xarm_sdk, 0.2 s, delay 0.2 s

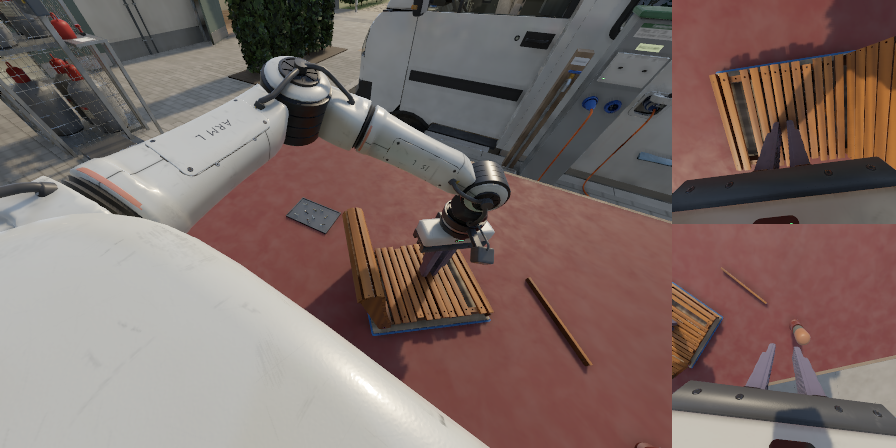R 380 -375 258, 0 0 -100, -34 -94 0, 32. L 479 13 51, 0 0 -100, -66 75 0, 12. Base. Head 35 50. Camera 133 44 538, 53 37 -77, 57 -82 0
right.set_servo_cartesian([380.4, -375.1, 258.4, -180.0, 0.1, -19.9])
right.set_gripper_position(215)
left.set_servo_cartesian([478.8, 13.4, 50.8, 179.8, -0.1, -138.5])
left.set_gripper_position(83)
base.move(0.0, 0.0, 0.0)
head.move(34.9, 50.0)

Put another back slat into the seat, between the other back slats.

left.set_servo_cartesian([478.7, 13.4, 51.0, 179.9, 0.4, -138.5])
left.set_gripper_position(183)
base.move(-0.2, 0.0, 0.0)
